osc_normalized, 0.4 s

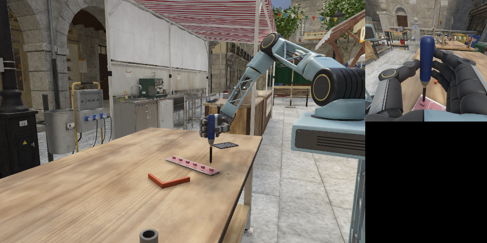R 527 28 965, -20 98 0, 98 20 0, 25, tips 0 -25 175, 30 23 178, 0 23 177, -30 23 177. Base. Camera 82 1012 1177, 51 -84 -16, -86 -52 0

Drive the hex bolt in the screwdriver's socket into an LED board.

[0.033, -0.145, -0.110, -0.001, -0.001, -0.027, 0.86, 0.000, 0.000, 0.000, 0.000, 0.000, 0.000, 0.000, 0.000, 0.000, 0.000, 0.000, 0.000, 0.000, 0.000, 0.000]
